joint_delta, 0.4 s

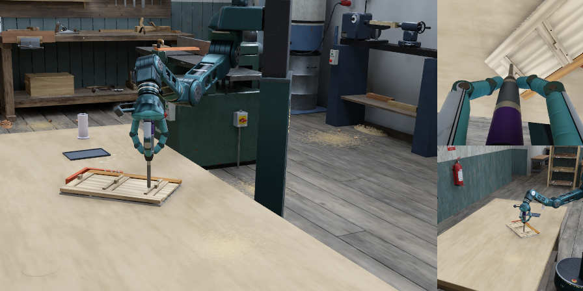R joints -76 67 54 18 -83 159, 198 631 144, -3 4 -100, 20 -98 -4, 23, tips 0 -21 151, 17 10 151, -16 9 150. Torso joints 488. Base. Camera -239 2198 593, 14 -96 -26, -99 -16 3

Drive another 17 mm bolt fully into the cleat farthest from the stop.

R499498494500506499485t502524487i477476480m516487489
